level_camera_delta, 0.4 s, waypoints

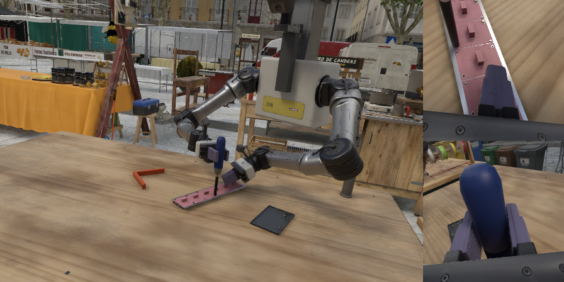R 61 334 973, 49 -2 -87, -87 -2 -49, 32. L 96 456 1054, -83 48 -29, -33 0 94, 0. Base. Camera 501, 2 28 96, 100 -9 0

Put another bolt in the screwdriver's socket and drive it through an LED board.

R501502501500500501469 L501503500500500499500 B500500500
